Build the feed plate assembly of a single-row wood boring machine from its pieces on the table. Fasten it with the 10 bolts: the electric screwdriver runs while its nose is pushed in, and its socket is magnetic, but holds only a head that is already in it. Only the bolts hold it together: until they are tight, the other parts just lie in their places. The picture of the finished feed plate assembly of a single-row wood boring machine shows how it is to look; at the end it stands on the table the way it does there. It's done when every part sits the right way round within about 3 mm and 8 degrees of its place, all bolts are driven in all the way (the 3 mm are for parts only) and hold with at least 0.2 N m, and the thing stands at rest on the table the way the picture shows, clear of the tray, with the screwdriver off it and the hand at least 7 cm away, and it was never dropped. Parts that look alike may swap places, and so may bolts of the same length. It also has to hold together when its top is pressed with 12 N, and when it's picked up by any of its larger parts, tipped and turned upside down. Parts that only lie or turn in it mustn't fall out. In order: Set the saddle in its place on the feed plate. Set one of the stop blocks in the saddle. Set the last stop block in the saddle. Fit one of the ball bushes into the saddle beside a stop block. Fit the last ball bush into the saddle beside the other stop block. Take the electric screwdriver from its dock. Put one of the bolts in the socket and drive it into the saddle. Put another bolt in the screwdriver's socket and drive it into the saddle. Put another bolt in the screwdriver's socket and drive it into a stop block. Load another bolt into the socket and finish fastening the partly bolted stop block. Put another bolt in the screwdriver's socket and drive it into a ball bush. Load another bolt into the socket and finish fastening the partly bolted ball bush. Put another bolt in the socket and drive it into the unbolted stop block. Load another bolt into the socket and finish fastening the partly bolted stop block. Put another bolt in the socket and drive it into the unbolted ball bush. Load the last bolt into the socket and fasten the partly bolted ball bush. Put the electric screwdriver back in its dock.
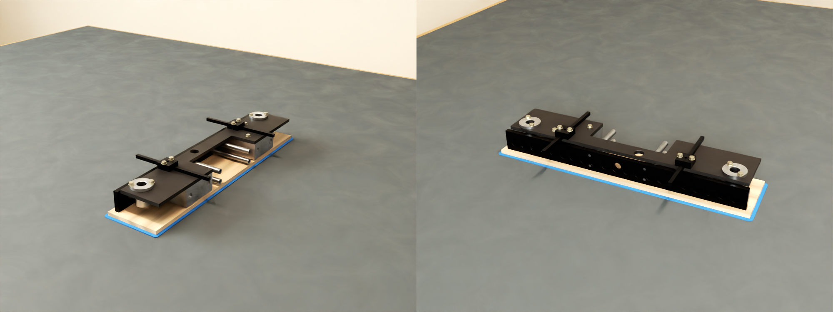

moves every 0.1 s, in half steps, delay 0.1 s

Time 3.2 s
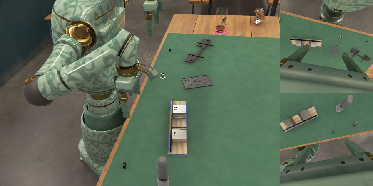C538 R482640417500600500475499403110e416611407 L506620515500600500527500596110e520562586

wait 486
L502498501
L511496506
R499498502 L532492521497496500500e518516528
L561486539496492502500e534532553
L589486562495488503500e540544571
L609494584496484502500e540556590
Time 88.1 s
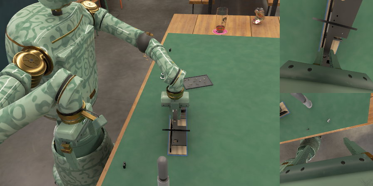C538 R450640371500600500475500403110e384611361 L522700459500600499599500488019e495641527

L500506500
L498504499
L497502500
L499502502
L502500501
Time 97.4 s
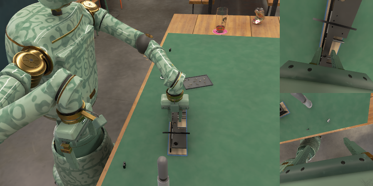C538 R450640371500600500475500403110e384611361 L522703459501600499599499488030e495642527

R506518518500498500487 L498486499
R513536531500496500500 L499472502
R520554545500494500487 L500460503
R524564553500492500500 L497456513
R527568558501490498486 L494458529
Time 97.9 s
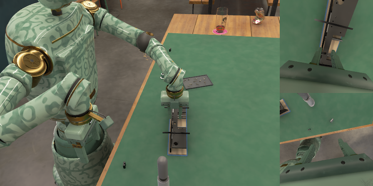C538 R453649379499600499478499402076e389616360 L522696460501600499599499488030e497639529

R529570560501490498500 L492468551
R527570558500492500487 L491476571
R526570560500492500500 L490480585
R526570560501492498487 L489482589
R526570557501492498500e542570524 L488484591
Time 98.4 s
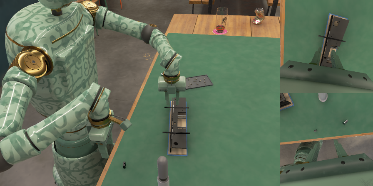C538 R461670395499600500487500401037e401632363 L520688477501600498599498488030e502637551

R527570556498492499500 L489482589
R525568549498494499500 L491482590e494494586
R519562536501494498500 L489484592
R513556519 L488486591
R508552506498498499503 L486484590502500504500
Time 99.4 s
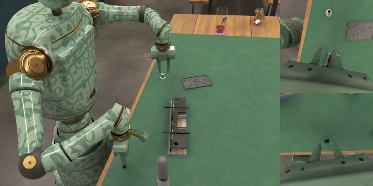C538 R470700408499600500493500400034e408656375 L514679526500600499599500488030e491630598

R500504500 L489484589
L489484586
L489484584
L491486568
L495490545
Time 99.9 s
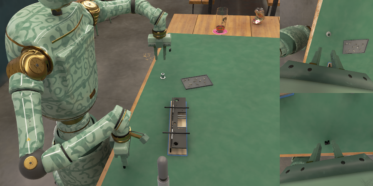C538 R470701408500600500493500400034e407656375 L512675550500600499599500488030e477623615

L498496524
L500498510
hold
hold
hold
hold
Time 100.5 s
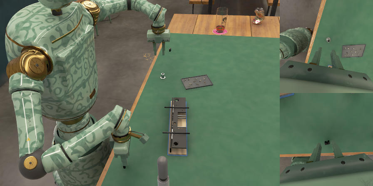C538 R470701408500600500493500400034e407656375 L511674554500600499599500488030e475622617

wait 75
R497500500
R496504499501498498500
R494508501
R493508499498496499500
R493508499
R492508501
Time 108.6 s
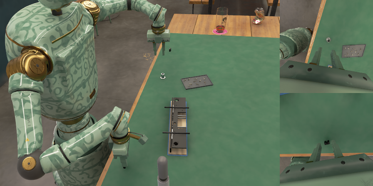C538 R469703408500600499495499400034e405657375 L511674554500600499599500488030e475622617

R493506502
R494508501
R496510499
R497510500
R499510502
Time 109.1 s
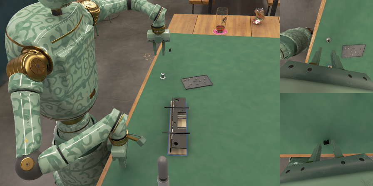C538 R467706408500600499496499400034e404658376 L511674554500600499599500488030e475622617

R500510500
R500510500
R500508500
hold
R499502502
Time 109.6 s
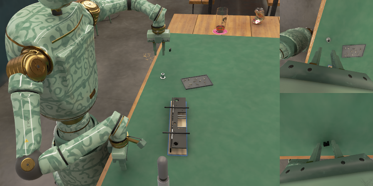C538 R468708408500600499496499400034e403659377 L511674554500600499599500488030e475622617

hold
hold
R500498500
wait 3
R498500499500500500466
hold
hold
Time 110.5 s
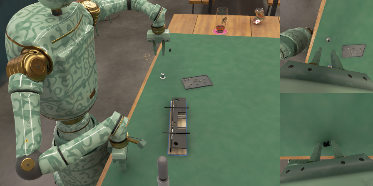C538 R467709408500600499496500400021e403659377 L511674554500600499599500488030e475622617

hold
hold
hold
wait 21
R500492500
R500484500
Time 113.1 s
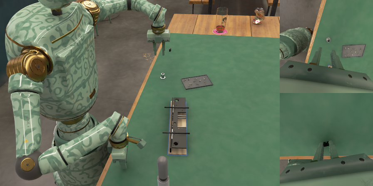C538 R467708408500600500496500400018e403659377 L511674554500600499599500488030e475622617

R500470500
R499456502
R502446504503504500500 L497496487496502499500
R505446509504508498500e514478489 L494494472490504497504
R514452527511520493500 L492488450481508495500
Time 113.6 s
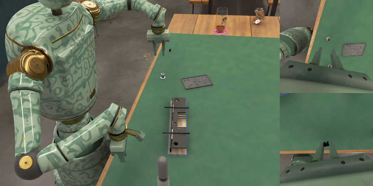C538 R468696409501600501493501400018e406653373 L511673551501600495599499487034e475622617

R528458548519534490500 L490480427472512493500
R536464563523544488500 L488478413468514492500
R541466573527552486500e526520519 L486476406466514491500
R543466577531554487500 L485474405463514488500
R546466579536554488500 L484472402462514487503
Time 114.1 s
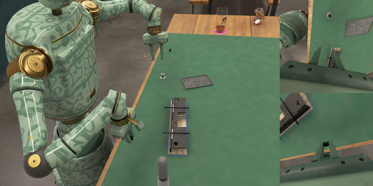C538 R478686427517597519453525415018e413656376 L507667528506594466596485477034e478626613

R546468579539552490500e522534533 L486472403465514487500e515536476
R546466579542552493500 L484472402465514487497
R545466578542552496500e523540542 L485472405463512485500
R546466579542550499500 L485470405463512482500
R548466578546548501500 L485472408466512482500
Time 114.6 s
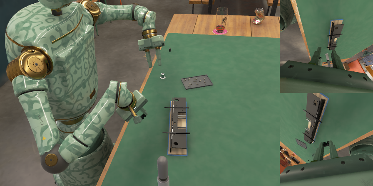C538 R491677449536584541423551462018e421665387 L503660501512576436589464473034e483637605

R546464576547544502500e518542561 L490476411469510485500
R543466574549542504500 L492490421476506488500
R540468571547538505500 L496506435484504492500
R531474557537530505500 L502518447
R522482536524520502500 L506524458496500499500
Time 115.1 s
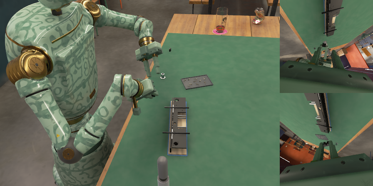C538 R502668469550565557416551515018e426674403 L502659481514562423584451476034e487648592

R512490517513510500500 L504522470
R502496507506504499500 L501516480
L500508490
R498500499
hold
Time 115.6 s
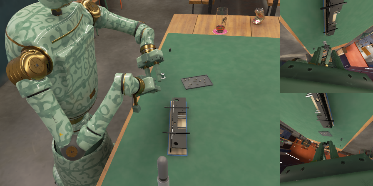C538 R503667471553562558417550523018e426676406 L503662476514561422584451477034e487652587

hold
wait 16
L502502501
L504506501
L504508501497500500500
L504508501
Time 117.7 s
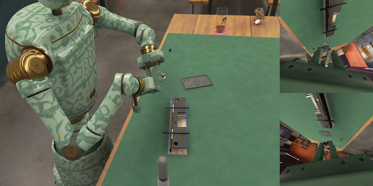C538 R503667471553562558416550522018e426676406 L504664476514560422584451477034e486652588

L506508502
L506510499500502500500
L504508495
L501506493
L499506492
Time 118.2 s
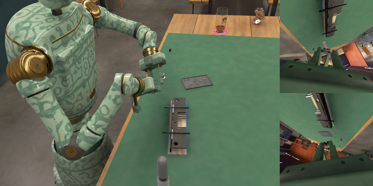C538 R503667471553562558416550522018e426676406 L505666476513560421584451477034e486654587

L499506492
L502506491
L502506491
L501506493
L499504492
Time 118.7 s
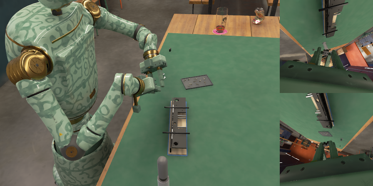C538 R503667471553562558416550522018e426676406 L506668473513560421584451477034e486655585

L499504492
L501506493
L501506496
L501502496
L500500497
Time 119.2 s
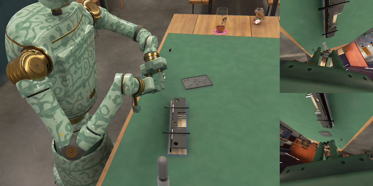C538 R503667471553562558416550522018e426676406 L506670471513560421584451477034e486656583

hold
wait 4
L499500502500500500465
hold
hold
L498498499
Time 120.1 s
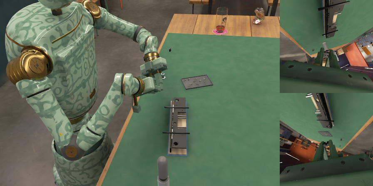C538 R503667471553562558416550522018e426676406 L506670471513560421584451477018e486656583

hold
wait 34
R499498502500500500516
hold
R500500500
R500500500
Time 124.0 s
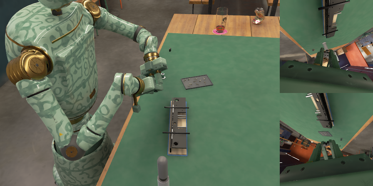C538 R503667471553562558416550522034e426676406 L506670471513560421584451477018e486656583

R498498499
R494492495
R487484487e498498490
R478474477
R470468468 L500500500503500500500
R464464455 L504502501509506495500
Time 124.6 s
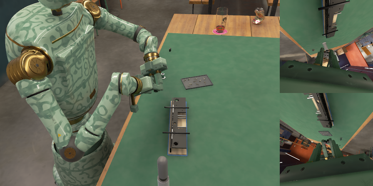C538 R500663467553562558417550523034e425674400 L506670471513560421584451476018e486656583

R463466444 L510508503520512488500
R464472430e457472442 L519516505535522482500
R463478418 L525522507547532477500
R463482413e433470443 L531524510553538476500
R461482412499498502500 L532524511556542476500
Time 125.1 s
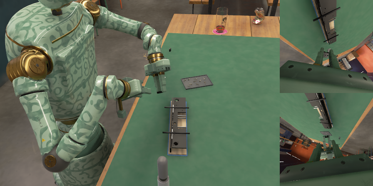C538 R490655448553562558417550523034e411666384 L511674473510579440568450446018e496645574

R460484413492496504500e442452445 L531522512556544482500
R460486413481492508500 L531520515555546486500
R460490410462482515500e481406435 L533520514554550490500
R459492407445474523500 L531520512555550496500
R456492405440468529500e518386450 L530518514553550502500
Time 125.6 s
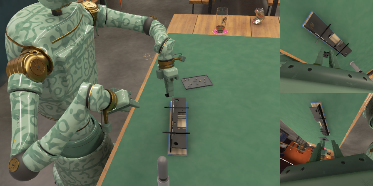C538 R479652424542577548411546503034e402644368 L520681476505599484526484405018e504632553

R453490402437466533500 L530518514549548504500
R457490408441464534500 L525522510537538505500
R460488416448466535500e523418485 L518528507527528504500
R469488436462476528500 L509536502516516503500
R480490458475484518500e507458495 L502542501
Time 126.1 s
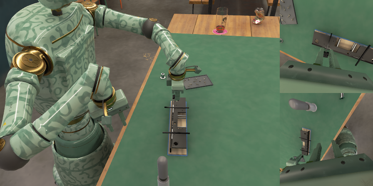C538 R468649399506600507409508459034e408621362 L527688479502598521490521403018e502630535

R491496480488492508500 L499542502
L499538502
L498528499
L498516499
L500508500
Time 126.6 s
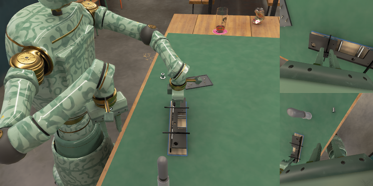C538 R466649395500600500411500454034e408619361 L527697479502598521489521403018e500636534

hold
hold
hold
L499498502
hold
hold
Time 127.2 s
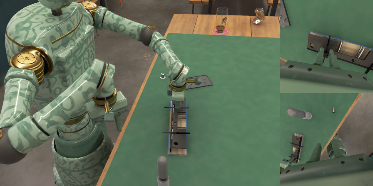C538 R466649395500600500411500454034e408619361 L527698479502598521489521403018e500636535

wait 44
L500504500
L500508500500500497500
L500508500
L499508502
L499508502
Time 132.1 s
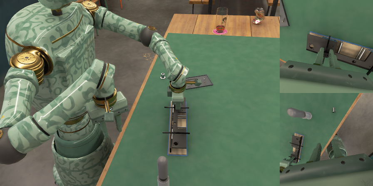C538 R466648395500600500411500454034e408619361 L527700479503598521489521403018e499637535

L500506500
L499504502
L499502504
hold
L501502506
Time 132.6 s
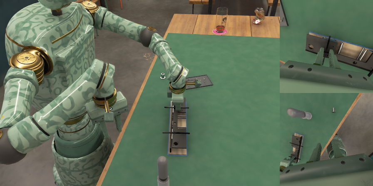C538 R466649395500600500411500454034e408619361 L527701480503598521489521403018e499638535

L501498506499500502500
L501498506497500500500
L501500506492500501500
L501500506485500503500
L499500504480500502500
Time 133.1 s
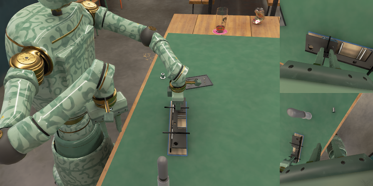C538 R466649395500600500411500454034e408619361 L527701480502599513489513401018e500639540

L499502504480502502500
L500502503486502501500
L500502503490500502500
hold
hold
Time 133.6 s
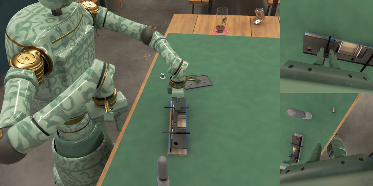C538 R466649395500600500411500454034e408619361 L527702480500600500488500401018e500642547

hold
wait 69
L500500503500500500514
L500500503500500500511
L500498500
L498492499
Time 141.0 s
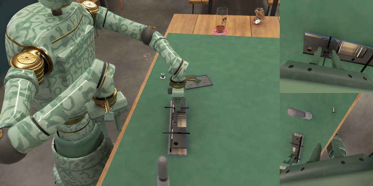C538 R466648395500600500411500454034e408619361 L527702480500600500488500401029e500642547

L498484499
L499472502
L499458504500498500500
L500454516500490500500
L501462534500480500500
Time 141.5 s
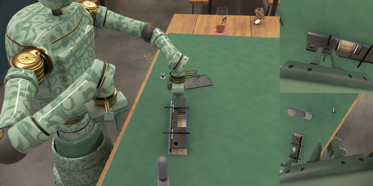C538 R466649395500600500411500454034e408619361 L527693481500600500492500400029e502637549

L500476560500468500500
L500488582500454500500
L501494597500446500500
L502496602499442502505
L502496605500442503500
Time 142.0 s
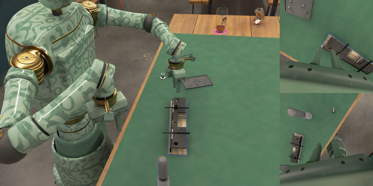C538 R466649395500600500411500454034e408619361 L528690503501600500535499406032e502633571

L501496604500442503500
L502498602502442501497
L501498604502442501500
L499498602499442502500
L499498605500442500500
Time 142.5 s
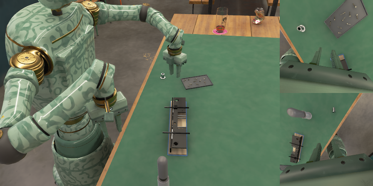C538 R466649395500600500411500454034e408619361 L528689532500600499579499439031e493629595

L501498604502444501500
L500496601500444503500
L500494601500442500505
L502496602500442500500
L502496599502444501496
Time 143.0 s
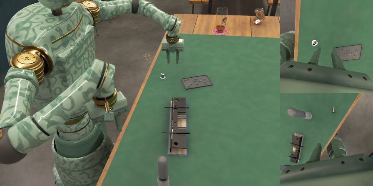C538 R466648395500600500411500454034e408619361 L529688560500600499599500490036e480623613

L503496601502444501500
L502496602500444500500
L500496601500444500500
L502496602500442500500
L502498602500442500500
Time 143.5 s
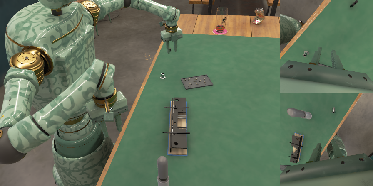C538 R466648395500600500411500454034e408619361 L530687588500600499590501544032e467618622

L502498599500444500505
L502496602502444501500
L502496599502444501500
L503496598500444500500
L503504588501452498500
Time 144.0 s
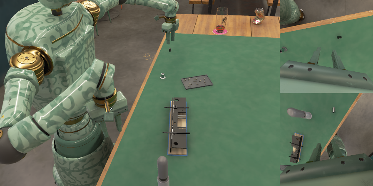C538 R466648395500600500411500454034e408619361 L531687616500600498553502585037e461616626

L503514569503462500500
L503526544503474500500
L506540518501488498503
L507546504
L507546498500500500495
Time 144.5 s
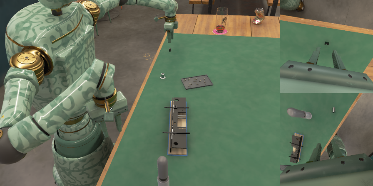C538 R466648395500600500411500454034e408619361 L532695627500600499534501594040e463618625

L505538497
L504526498
L501514498
hold
hold
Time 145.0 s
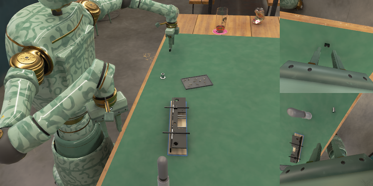C538 R466648395500600500411500454034e408619361 L533702626500600499534501594035e466621623

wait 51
L499500502
L496504502
L496508502
L495508503501498498500
L493508502
